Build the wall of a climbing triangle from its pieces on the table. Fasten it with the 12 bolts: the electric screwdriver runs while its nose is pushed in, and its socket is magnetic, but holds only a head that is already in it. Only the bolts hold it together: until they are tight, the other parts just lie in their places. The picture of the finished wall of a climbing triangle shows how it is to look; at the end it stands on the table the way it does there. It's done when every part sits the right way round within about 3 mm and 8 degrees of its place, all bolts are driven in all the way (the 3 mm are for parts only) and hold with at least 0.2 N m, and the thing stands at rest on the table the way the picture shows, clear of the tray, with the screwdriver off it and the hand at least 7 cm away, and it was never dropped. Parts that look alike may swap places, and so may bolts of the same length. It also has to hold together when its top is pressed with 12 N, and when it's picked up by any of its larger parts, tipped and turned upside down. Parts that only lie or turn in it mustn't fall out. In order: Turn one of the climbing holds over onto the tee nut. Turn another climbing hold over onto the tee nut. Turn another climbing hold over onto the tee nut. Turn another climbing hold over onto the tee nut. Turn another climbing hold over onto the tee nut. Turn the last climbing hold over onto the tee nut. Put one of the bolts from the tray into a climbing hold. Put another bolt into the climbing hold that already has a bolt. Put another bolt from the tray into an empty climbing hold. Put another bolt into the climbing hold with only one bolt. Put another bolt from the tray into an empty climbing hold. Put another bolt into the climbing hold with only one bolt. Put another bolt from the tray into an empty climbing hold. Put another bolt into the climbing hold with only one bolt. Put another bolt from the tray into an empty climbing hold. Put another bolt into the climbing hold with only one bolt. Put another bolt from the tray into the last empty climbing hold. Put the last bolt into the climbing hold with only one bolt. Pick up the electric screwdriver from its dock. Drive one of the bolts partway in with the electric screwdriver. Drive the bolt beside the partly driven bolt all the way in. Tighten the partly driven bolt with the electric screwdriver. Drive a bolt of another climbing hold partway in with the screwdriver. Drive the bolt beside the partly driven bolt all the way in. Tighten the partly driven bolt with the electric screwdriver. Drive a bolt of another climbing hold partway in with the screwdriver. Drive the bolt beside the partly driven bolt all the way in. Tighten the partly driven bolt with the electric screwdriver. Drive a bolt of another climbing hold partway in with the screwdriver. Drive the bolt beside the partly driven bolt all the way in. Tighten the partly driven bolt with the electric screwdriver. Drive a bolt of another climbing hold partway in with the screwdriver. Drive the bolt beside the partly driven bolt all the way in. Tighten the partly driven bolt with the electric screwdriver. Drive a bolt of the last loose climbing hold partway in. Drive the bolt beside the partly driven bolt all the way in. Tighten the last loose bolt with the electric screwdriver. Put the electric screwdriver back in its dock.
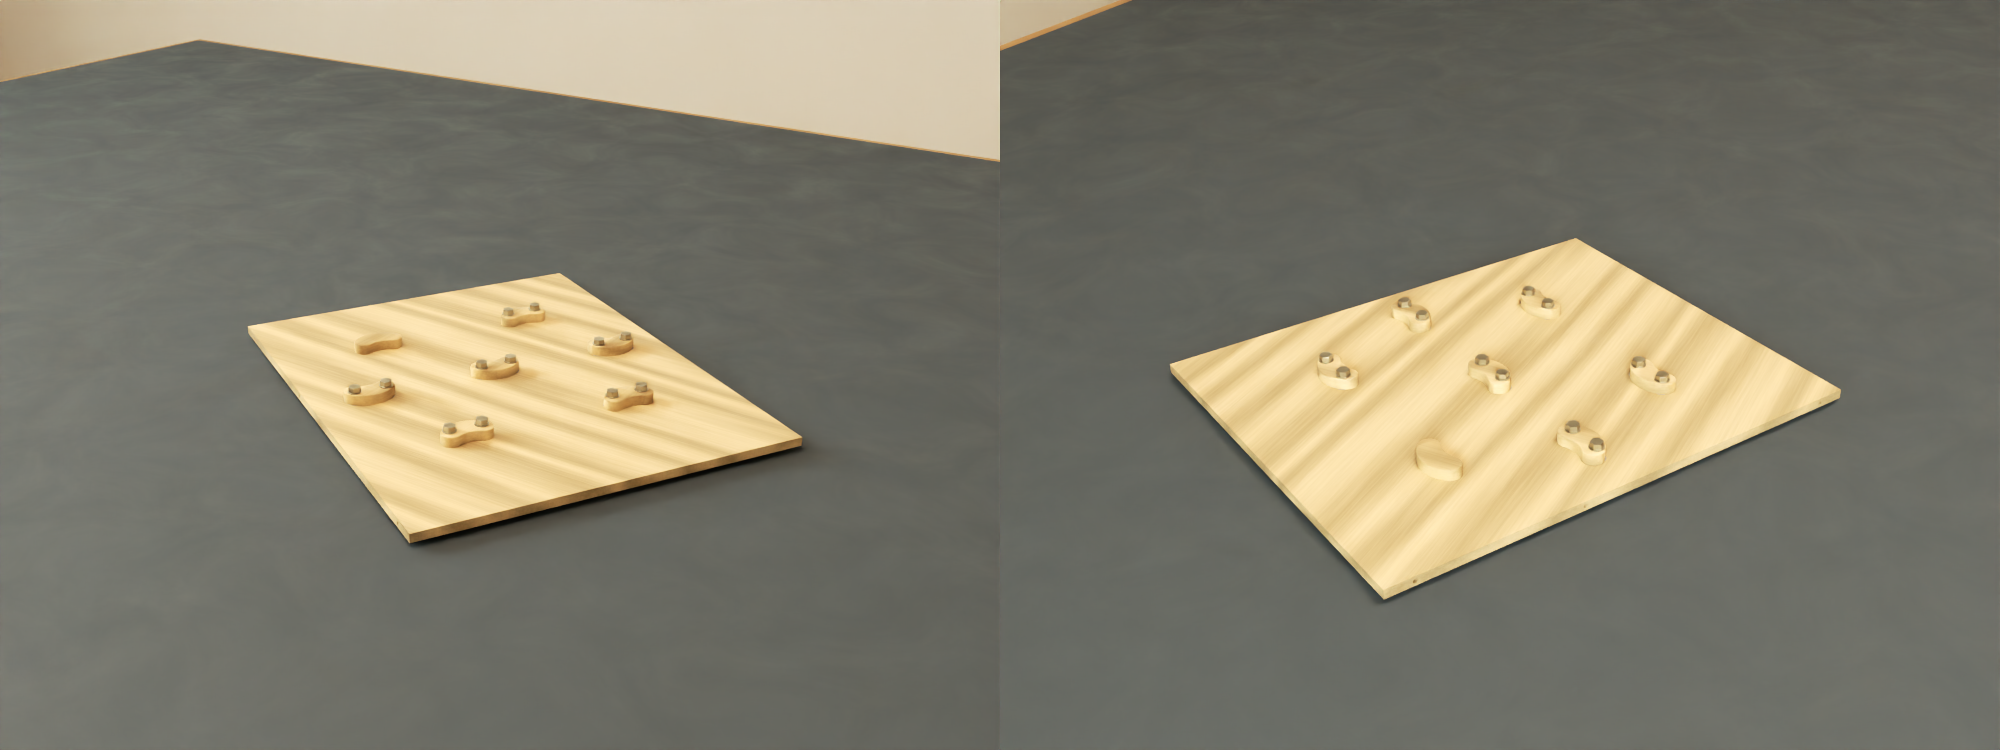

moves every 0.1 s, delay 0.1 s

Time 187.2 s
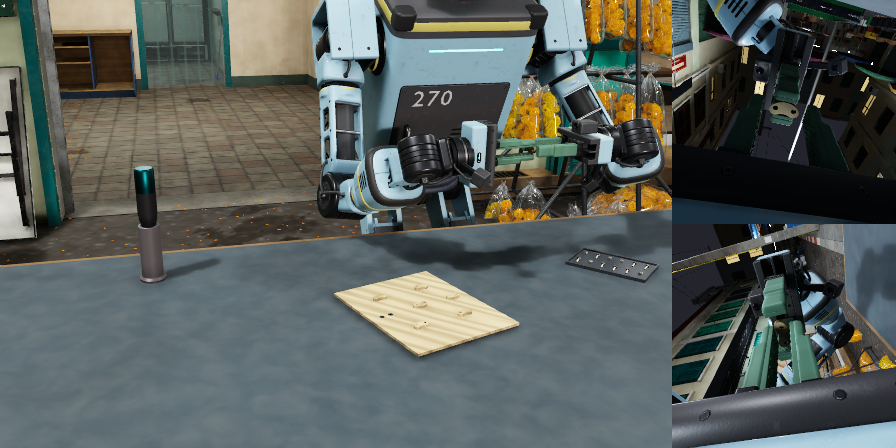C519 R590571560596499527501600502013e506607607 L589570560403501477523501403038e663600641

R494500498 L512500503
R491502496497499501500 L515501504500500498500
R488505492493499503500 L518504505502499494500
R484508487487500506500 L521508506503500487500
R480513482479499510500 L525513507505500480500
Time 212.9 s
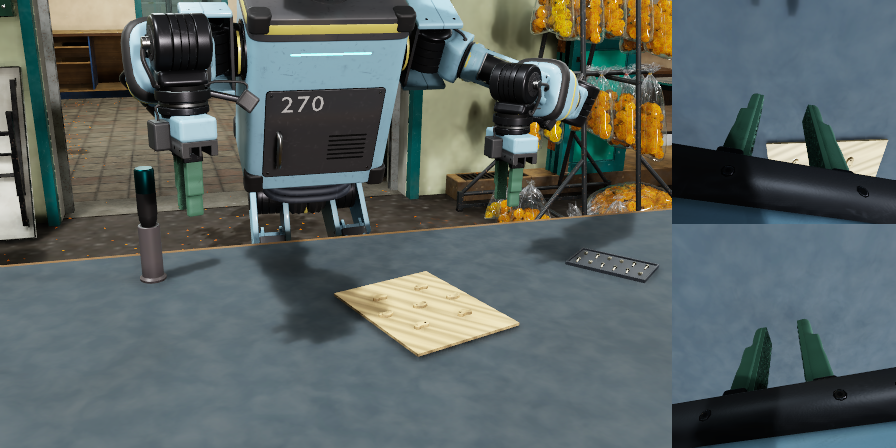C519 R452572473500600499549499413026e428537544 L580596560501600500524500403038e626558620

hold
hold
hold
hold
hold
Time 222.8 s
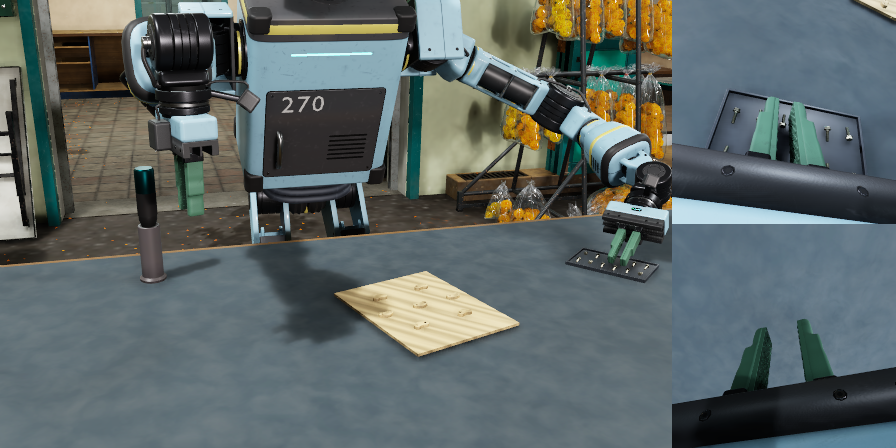C519 R452572473500600499549499413026e428537544 L633623554445550433422500563011e631568655

L499507503
L500507501
hold
L500502500500500499497
hold
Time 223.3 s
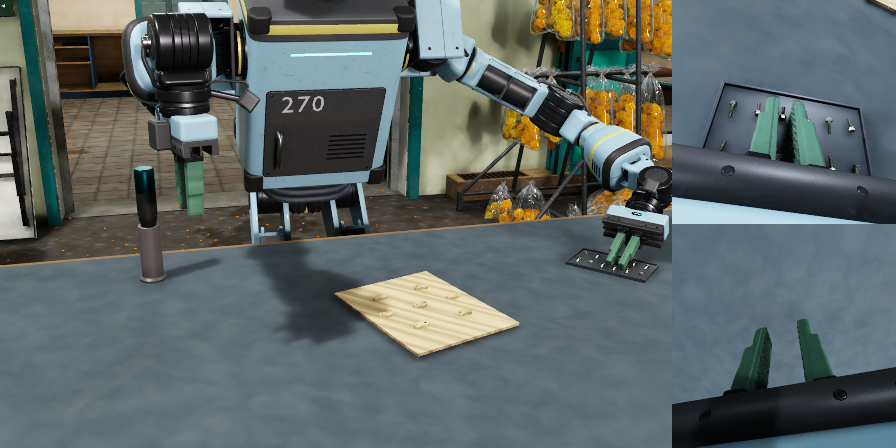C519 R452572473500600499549499413026e428537544 L633625554444550434424500565011e630570654

L499502500500500500497
hold
hold
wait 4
Le493513501
hold
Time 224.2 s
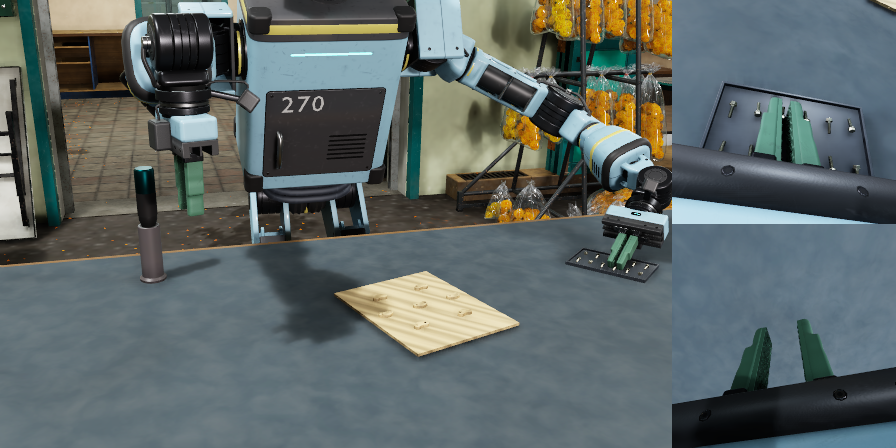C519 R452572473500600499549499413026e428537544 L633625554444550434424500565006e629572654

L500502501501500500500
hold
hold
hold
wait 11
L500499501
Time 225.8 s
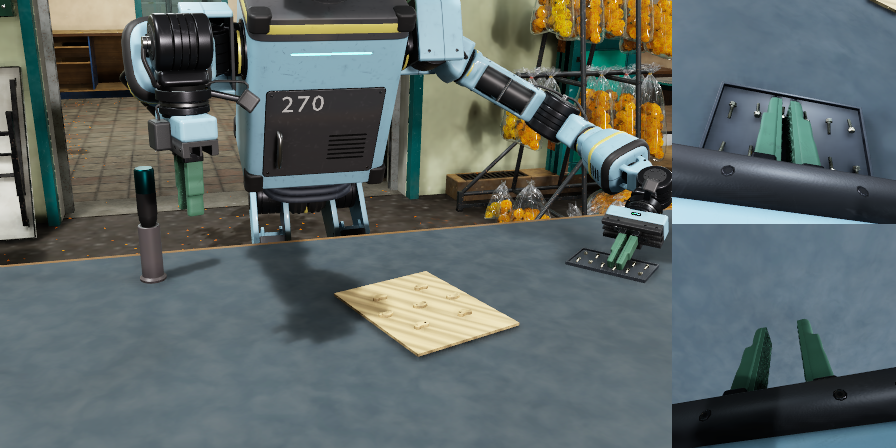C519 R452572473500600499549499413026e428537544 L632625554444550434424500565006e628573654

L500496501
L500490500
L500487499500500499500
L495487496499501497500
L488489492498503493500
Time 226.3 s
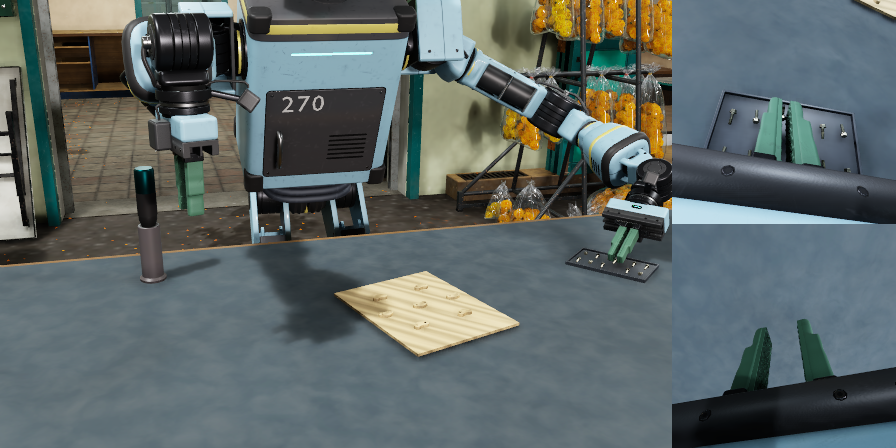C519 R452572473500600499549499413026e428537544 L632621554444551434424501565006e629571656

L478491486497505488500
L470493481495507483500
L465494479495509480500
L463494478495510478500
L462493478495511477500
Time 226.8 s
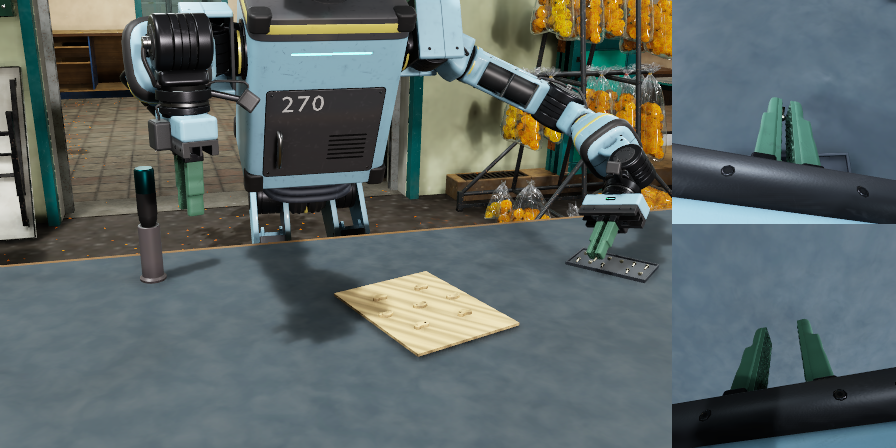C519 R452572473500600499549499413026e428537544 L615617544454562437440530574006e631567653

L462494479496512478500
L463494478497512478500
L463494476498513478500
L463495475498514478500
L462497475499514478500
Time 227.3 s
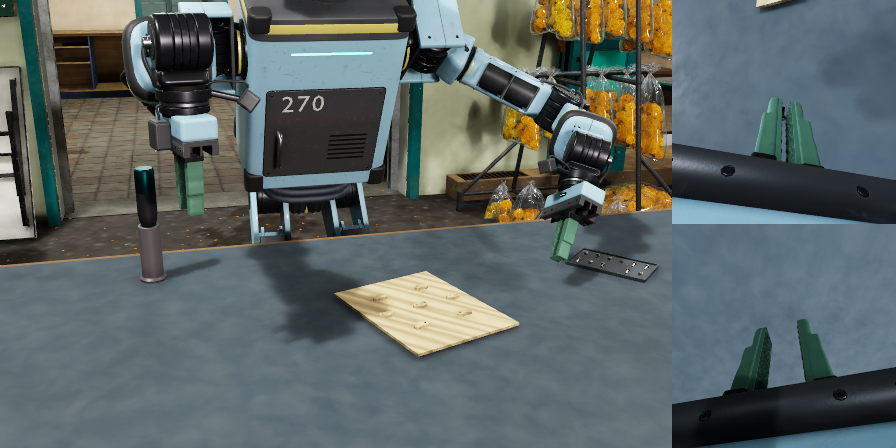C519 R452572473500600499549499413026e428537544 L596614533467574442473552581006e629568642

L460498477500515479500
L460499477500515480500e481504457
L460501477501515480500
L461501478502516480500
L461501477503517480500
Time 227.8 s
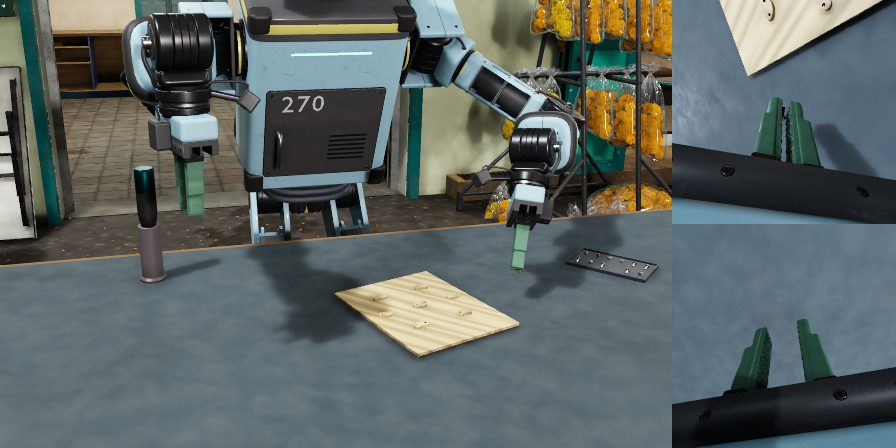C519 R452572473500600499549499413026e428537544 L572613519484585450523553582006e616572615

L461502476503517481500
L461503477504517482500e465490456
L461503477505517482500
L461502477505518482500
L460503477506518483500
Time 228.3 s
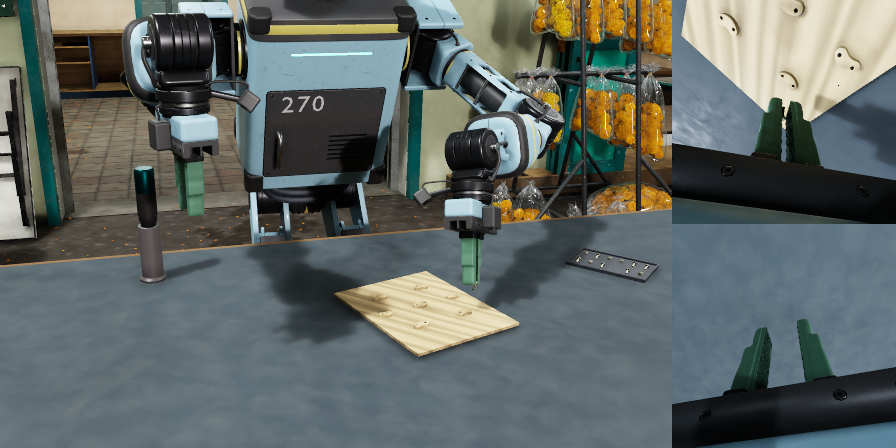C519 R452572473500600499549499413026e428537544 L553615507498591459560534572006e600568596

L462504479506518484500
L464505481507517486500
L471505484506514488500
L477505487505511491500
L485506492503507495500
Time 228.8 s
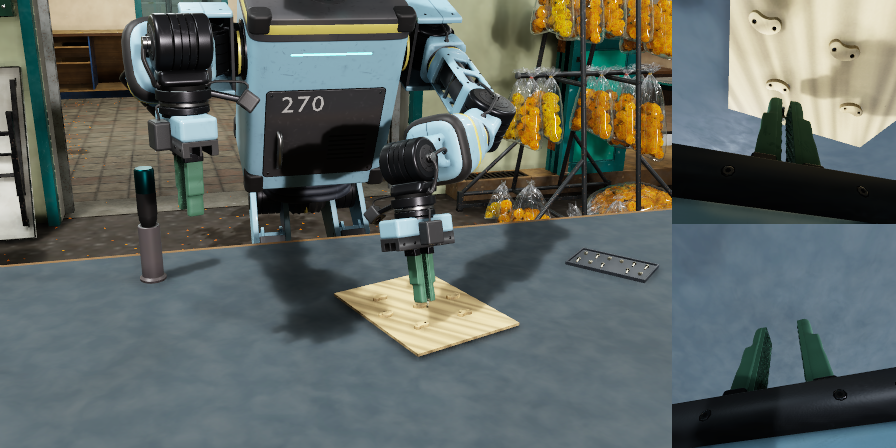C519 R452572473500600499549499413026e428537544 L533618496513594469586505550006e567560578

L492507496501503498500
L497508499500501499500
L499508500
L500506500
L500504500
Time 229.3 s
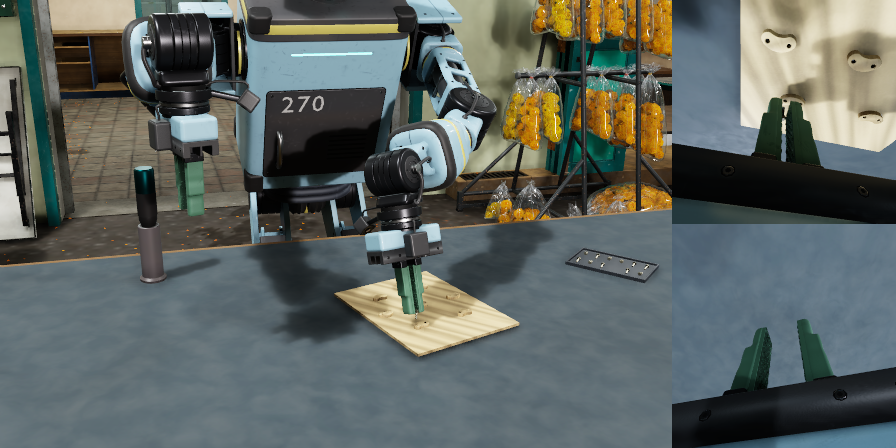C519 R452572473500600499549499413026e428537544 L531621495514594470588502548006e562561578

L500502500
L500501500
hold
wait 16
L501501500
L501502500
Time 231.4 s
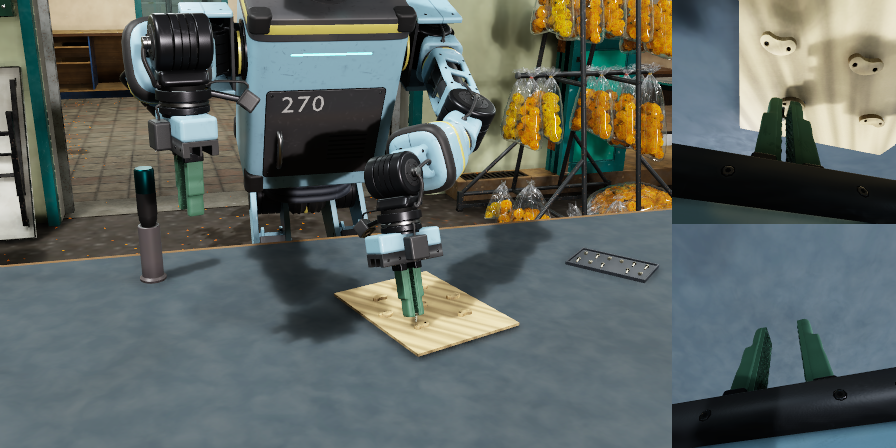C519 R452572473500600499549499413026e428537544 L531622495514594470588502548006e562561578

L501503500
L500503500
L500502500
L500502500
L500502500
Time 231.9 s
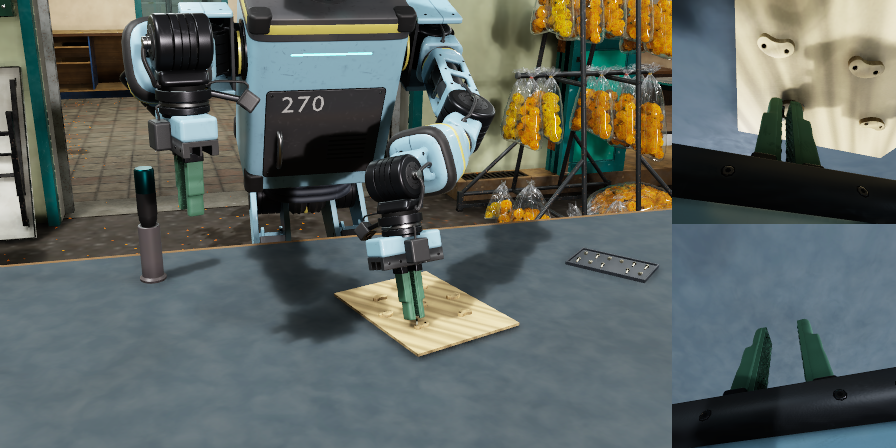C519 R452572473500600499549499413026e428537544 L531623495514594470588502548006e561562578

L500503500
L500503500
L500502500
L500501500
hold
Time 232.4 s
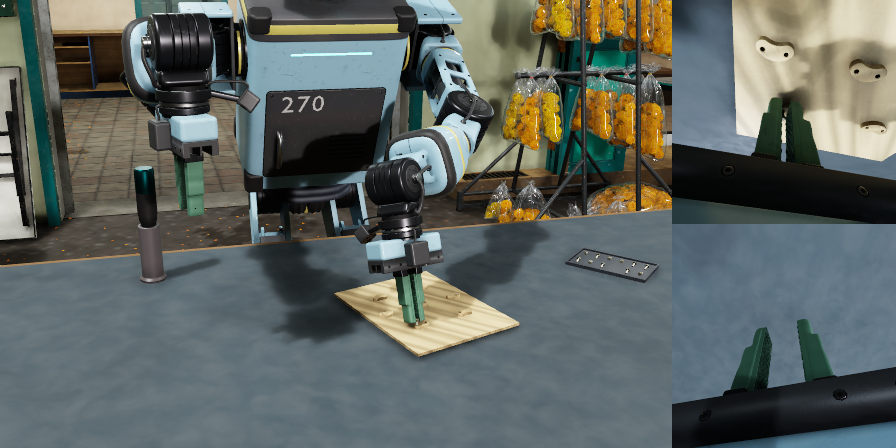C519 R452572473500600499549499413026e428537544 L531625495514594470588502548006e561562578

hold
hold
Le494514505
hold
hold
hold
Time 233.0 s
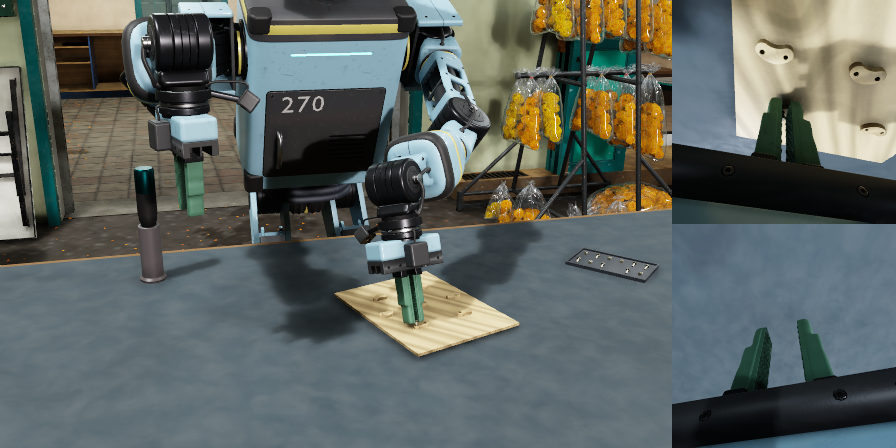C519 R452572473500600499549499413026e428537544 L531625495514594470588502548006e559566580

hold
hold
hold
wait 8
L500500500500500500506
hold
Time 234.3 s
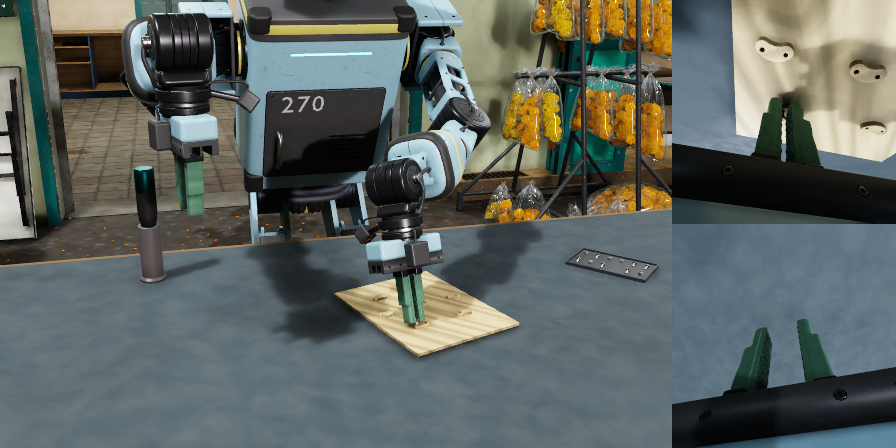C519 R452572473500600499549499413026e428537544 L531625495514594470588502548006e560566580

hold
L500498500
L500495500
L501492500
L501489501
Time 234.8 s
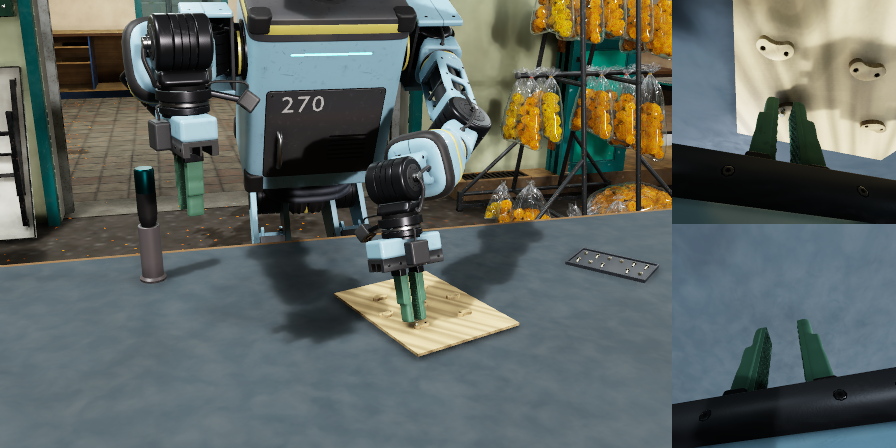C519 R452572473500600499549499413026e428537544 L531624495514594470588502548012e560565580

L505488503499498501500
L511490506497495504500
L521493511496491508500
L530495516494486512500
L537497520493483514500
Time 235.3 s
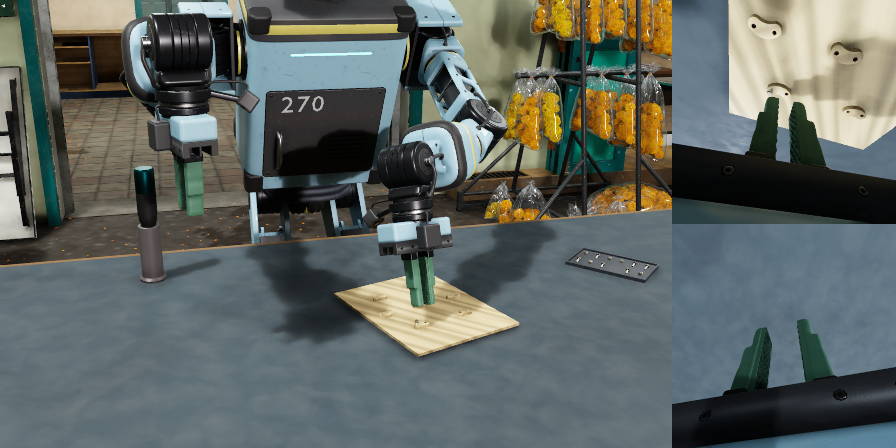C519 R452572473500600499549499413026e428537544 L536618498511594467584510554012e571568582

L540497521493481516500
L543496521493481518500e548517537
L544495522494481518500
L544495522495481519500
L543497522495482520500
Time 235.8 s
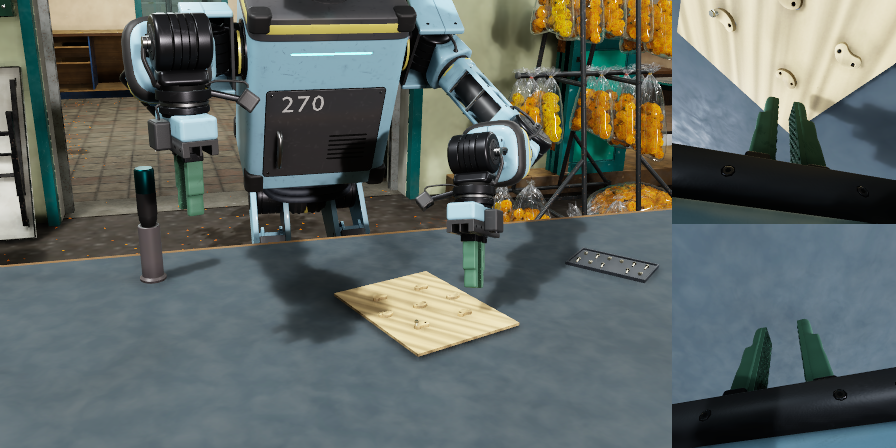C519 R452572473500600499549499413026e428537544 L561615511494589455548542577012e601580605

L543498522496482520500e532508543
L543498523497482520500
L543498523498483520500
L542499522499484521500
L541500522499484522500
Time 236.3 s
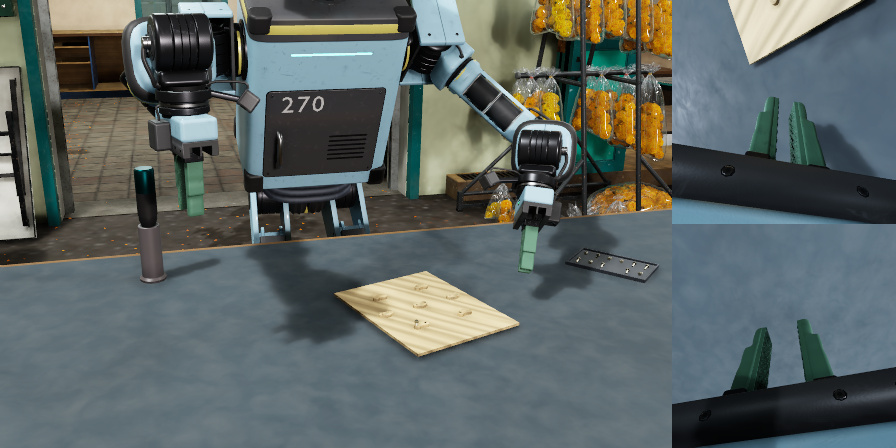C519 R452572473500600499549499413026e428537544 L585614523478581445501557582012e616583629

L542502523500484522500
L542503523501485522500
L542504522502486523500
L543504522502486523500
L542503523503487523500
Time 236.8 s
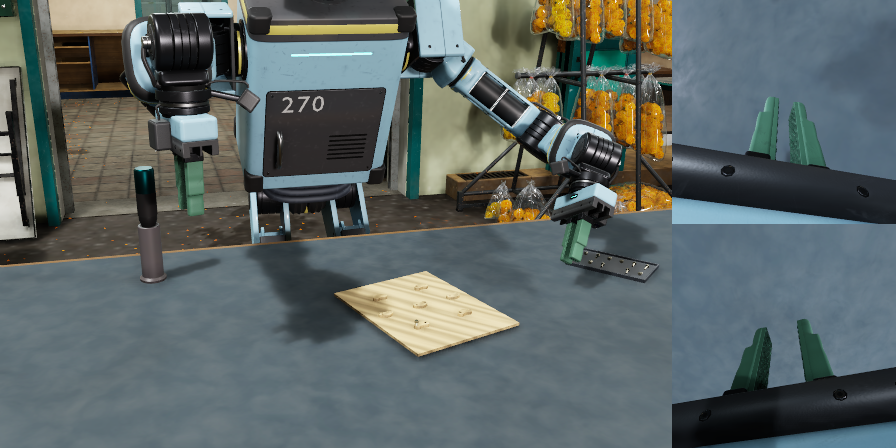C519 R452572473500600499549499413026e428537544 L608615535463569438455545577012e622582647

L542504523504488524500
L543505522504489524500
L540506520504490522500
L535505518504491519500
L527506514504494515500
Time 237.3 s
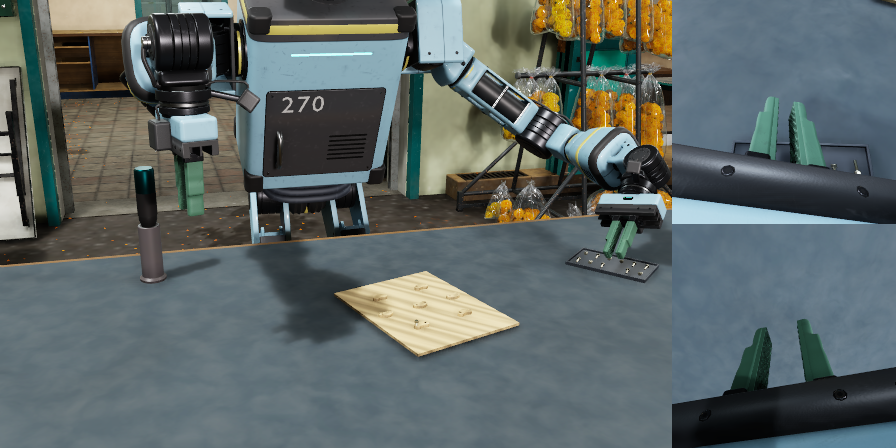C519 R452572473500600499549499413026e428537544 L629617546451556433428516567012e622582652

L518507509503496510500
L509509505502498505500
L503510502501499502500
L500509501
L500506501
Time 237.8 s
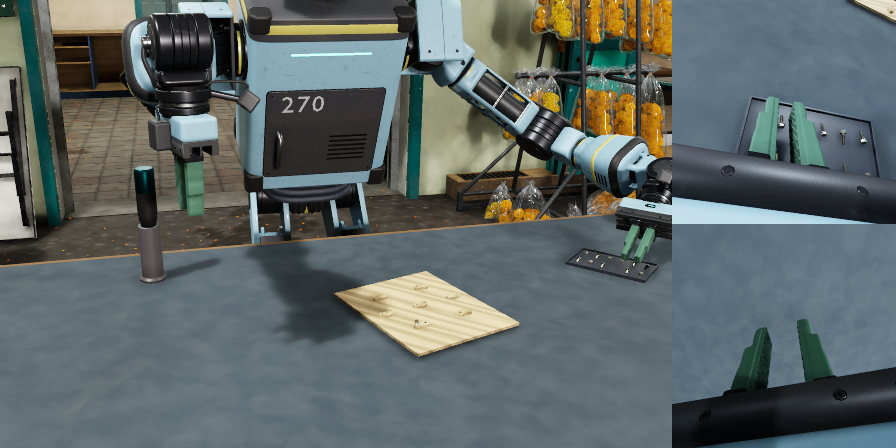C519 R452572473500600499549499413026e428537544 L638622551446550432422500562012e622583649

L501504500
L500502500
hold
hold
hold
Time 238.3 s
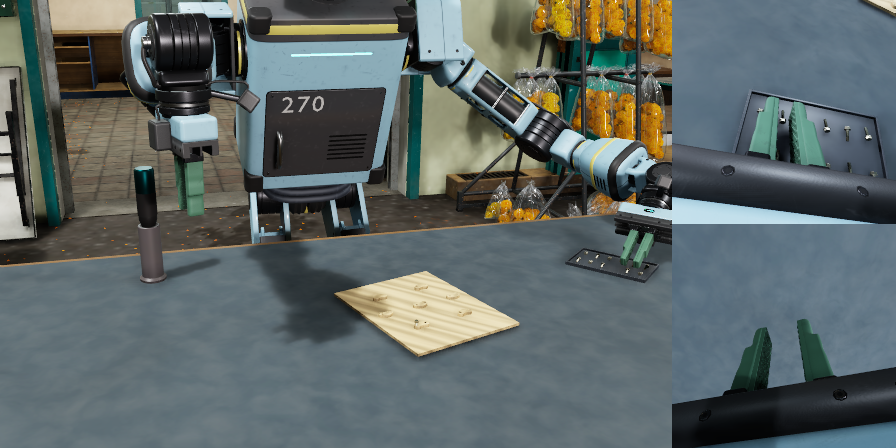C519 R452572473500600499549499413026e428537544 L638623551446550432422500562012e621583649

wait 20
L499500500500497500500
L498501500500494500500
L498503500500495500500
L500505500
L500505499
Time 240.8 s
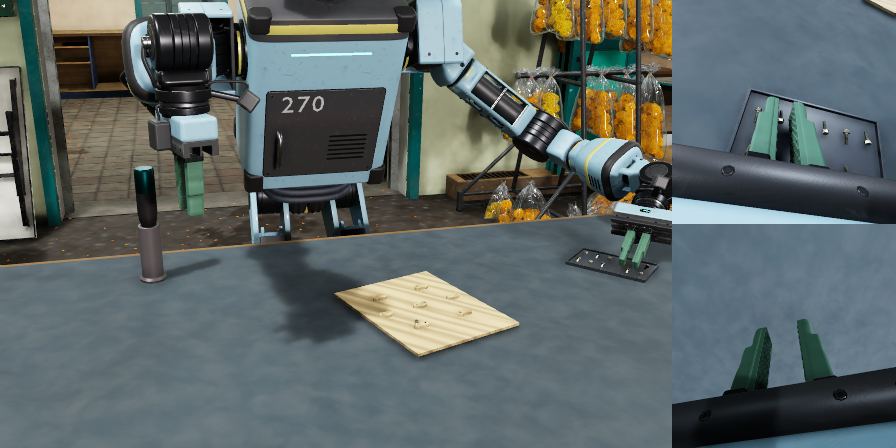C519 R452572473500600499549499413026e428537544 L637623551450550429418500557012e621584652

L500505499
hold
L500501500500500500497
hold
L500500500500500500497
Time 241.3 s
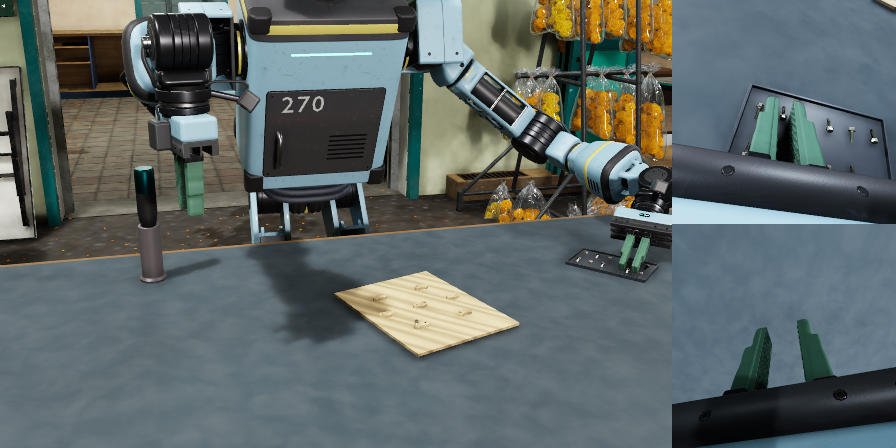C519 R452572473500600499549499413026e428537544 L637625551451550429418500557008e620585651

hold
hold
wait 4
Le495506498
hold
hold
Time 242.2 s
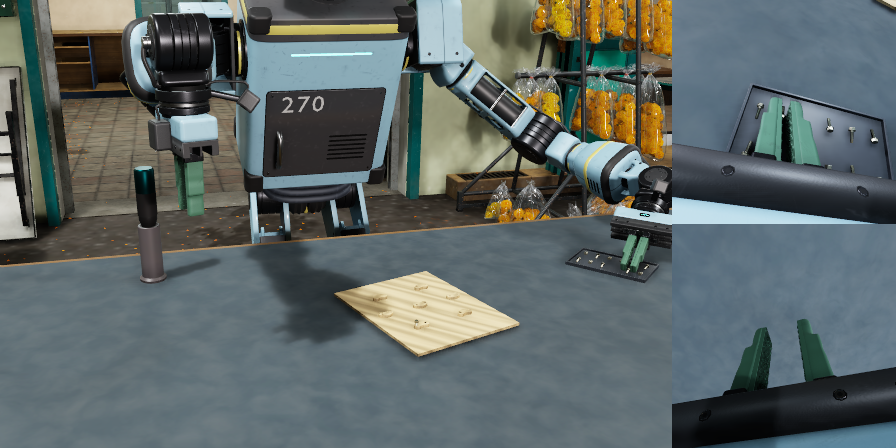C519 R452572473500600499549499413026e428537544 L638625551451550429418500557006e619586651

hold
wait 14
L500499500
L500496500
L500492500
L499489500
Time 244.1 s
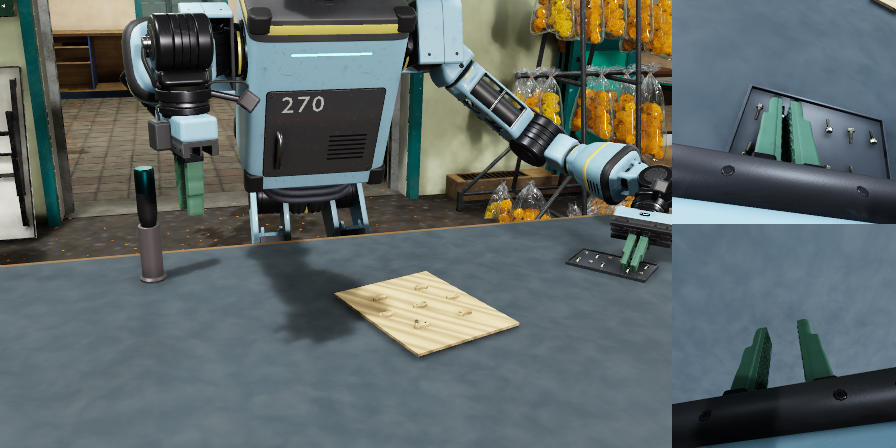C519 R452572473500600499549499413026e428538544 L637624551451550429418500557006e619586651

L496487499499501498500
L491487495497503494500
L483490490496507489500
L474493486494511482500
L466493482493514477500
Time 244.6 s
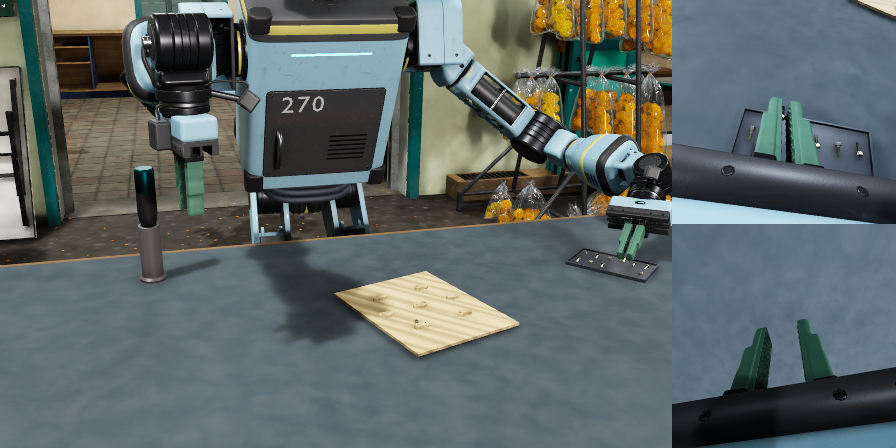C519 R452572473500600499549499413026e428538544 L633619548452552430422510561006e620585653

L461492480492517475500
L461491479492518475500
L462493479493519475500
L462494479493520475500
L462495479493520475500
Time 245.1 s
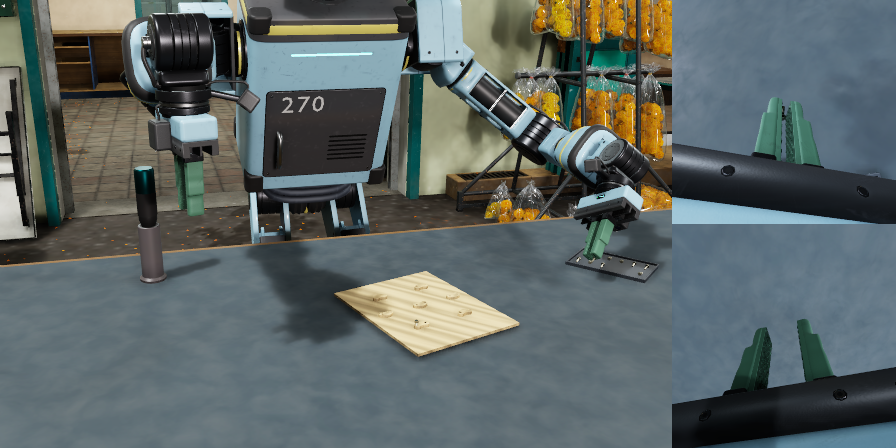C519 R452572473500600499549499413026e428537544 L613615538457564436458549577006e620585648

L461496478494521476500
L460496478494522477500
L459497478495522477500
L460498478495523477500
L460499478496524478500
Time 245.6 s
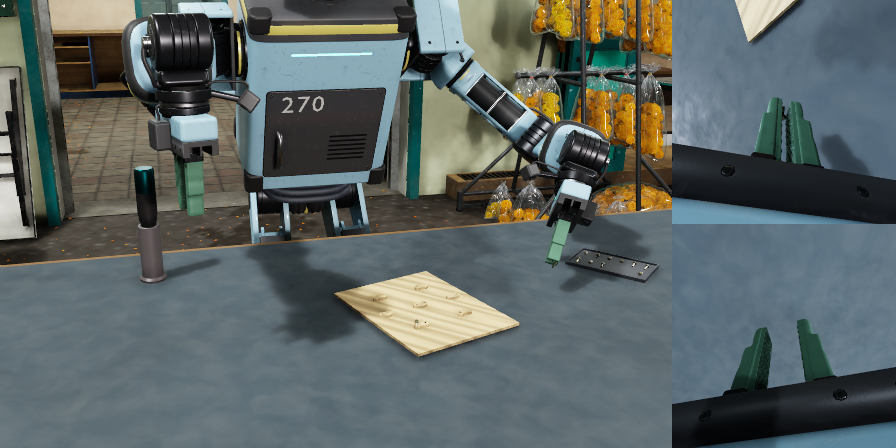C519 R452572473500600499549499413026e428537544 L589613525465576444523564573006e615584629

L461500480497524479500
L461501480497525479500
L461502481497525479500
L460503481498526480500
L461504480498526481500
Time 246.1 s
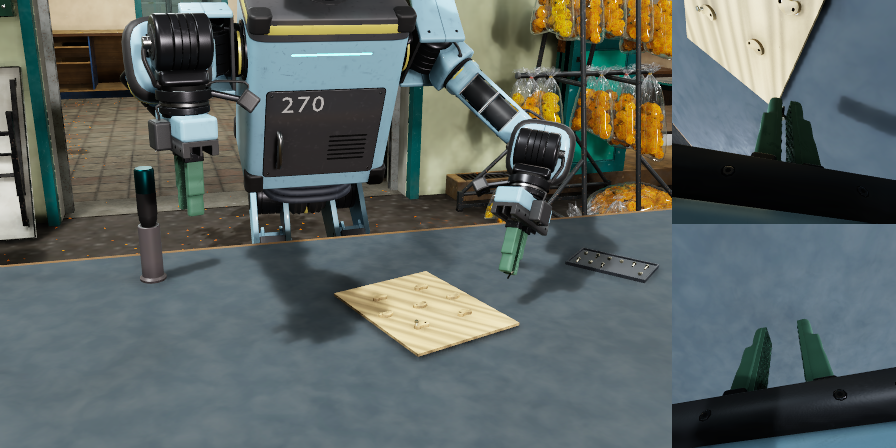C519 R452572473500600499549499413026e428537544 L569613515473584453572550549006e607582613

L463504479499526482500e475484463
L463504479500527482500
L463503480500527483500
L463505482501527484500
L467506484501524487500
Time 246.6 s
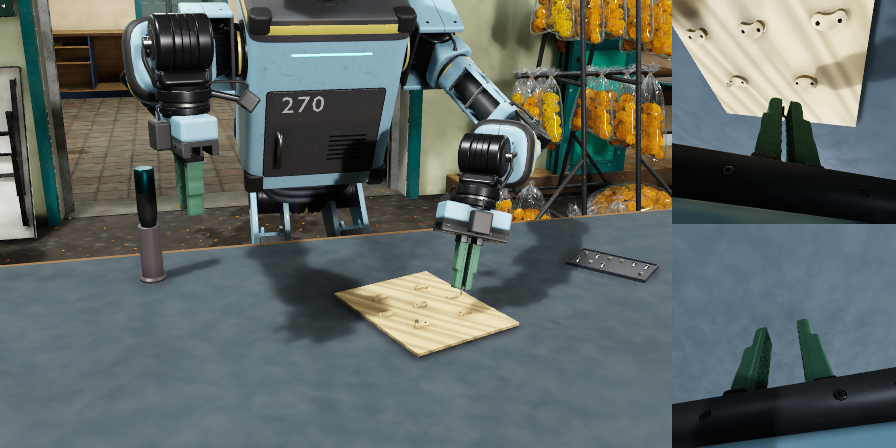C519 R452572473500600499549499413026e428538544 L546616503483592464598518498006e587572590

L474506487501519490500
L483507491500513493500
L491507495500507496500
L496507498500503498500
L499507499
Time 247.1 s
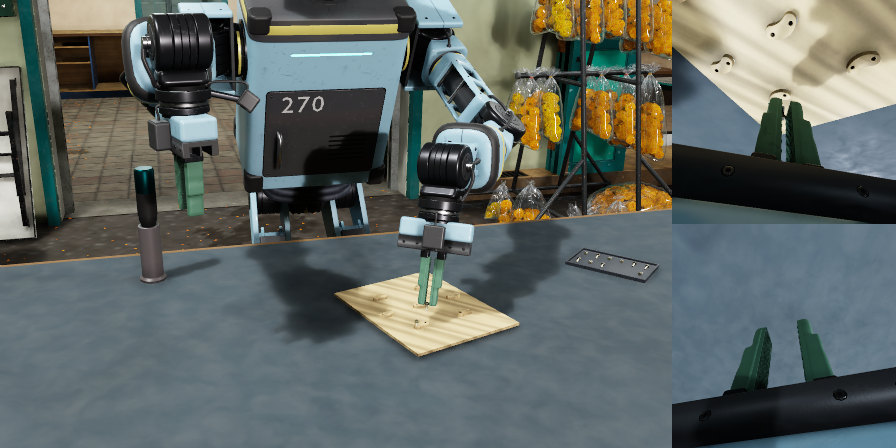C519 R452572473500600499549499413026e428538544 L536619498488594469596503472006e576568584

L500507500
L500505500
L500503500
hold
hold
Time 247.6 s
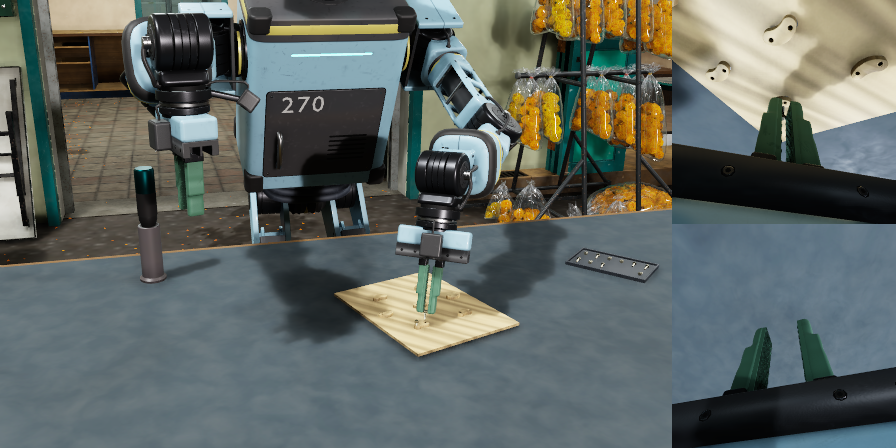C519 R452572473500600499549499413026e428538544 L536622498488594469596503471006e576569584

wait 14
L500501499
L500502499
L500502500
L500503500
hold
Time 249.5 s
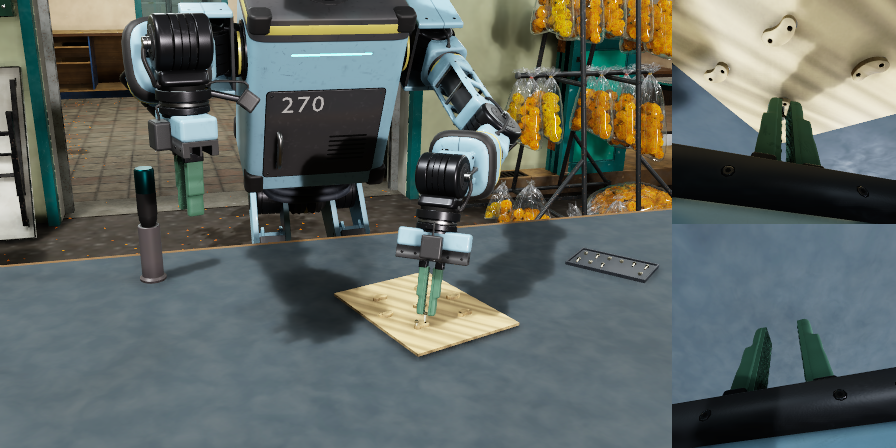C519 R452572473500600499549499413026e428538544 L536623497488594469596503471006e575569584

L500502500
L500503500
L501504501
L500500500
hold
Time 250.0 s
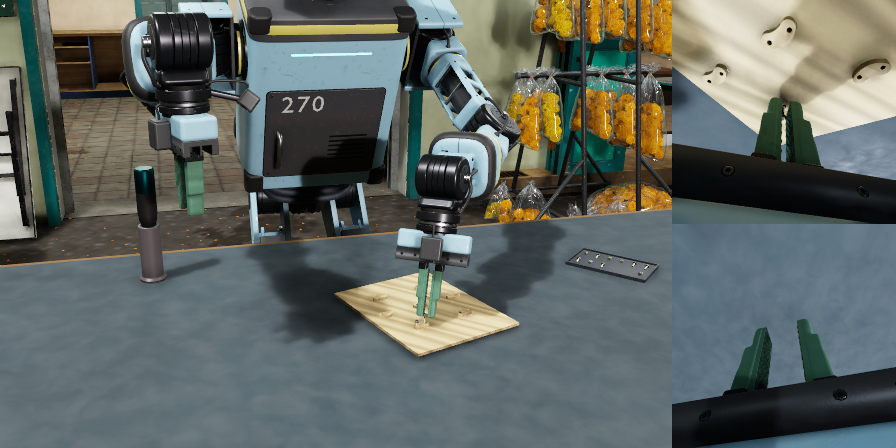C519 R452572473500600499549499413026e428537544 L536623497488594469596503471006e575570584

hold
hold
hold
hold
hold
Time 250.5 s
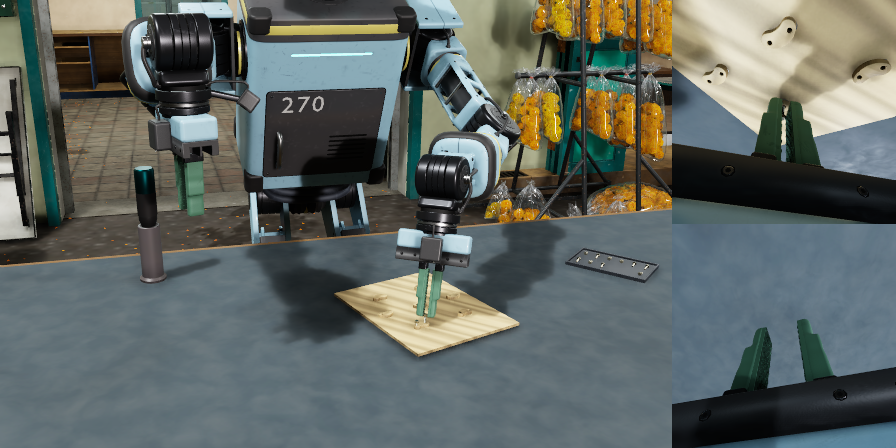C519 R452572473500600499549499413026e428538544 L536623497488594469596503471006e575569584

hold
hold
L500501500
hold
L501502500
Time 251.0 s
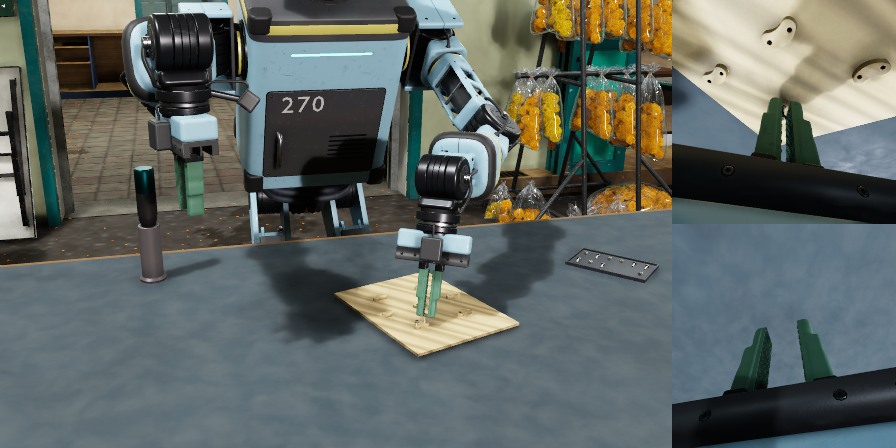C519 R452572473500600499549499413026e428538544 L536623497488594469596503471006e575569584

hold
hold
L502502500
hold
hold
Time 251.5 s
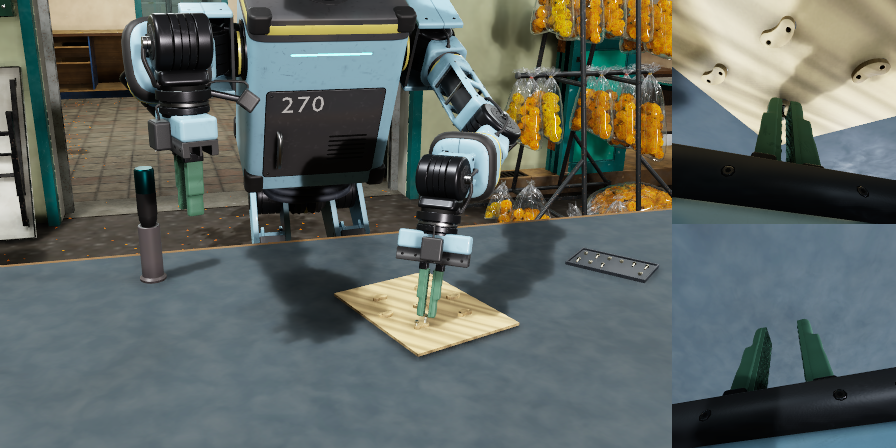C519 R452572473500600499549499413026e428538544 L536624497488594469596503471006e575570584

hold
hold
Le495508503
hold
hold
